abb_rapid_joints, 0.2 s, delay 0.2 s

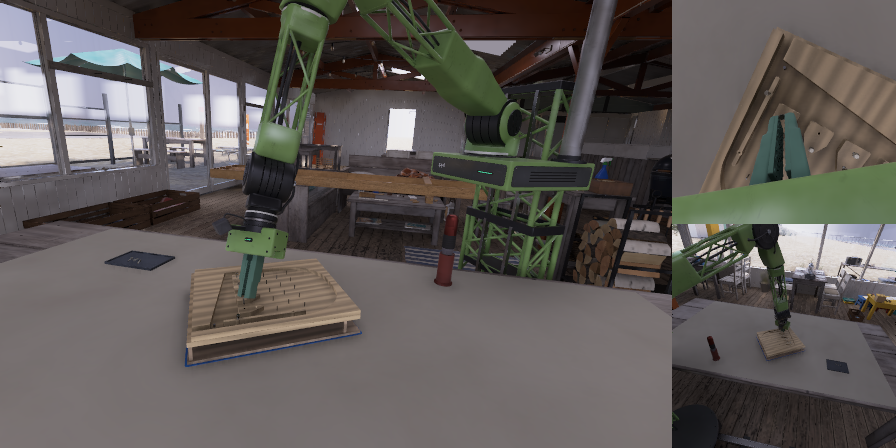R joints -18 62 104 108 16 -131, 868 322 65, 23 34 -91, 70 -71 -9, 6. Torso joints 816. Base. Camera 903 908 379, -32 -91 -26, -95 32 5
MoveAbsJ [-17.5,61.9,103.6,107.6,15.8,-131.2], vmax, fine, tool0;
g_MoveTo 5.7;
Set_torso [815.6];
Set_base [0.0,0.0,0.0];

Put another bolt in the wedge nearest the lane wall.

MoveAbsJ [-17.5,62.5,103.4,109.1,16.0,-132.8], vmax, fine, tool0;
g_MoveTo 0.0;
Set_base [0.1,0.0,0.0];
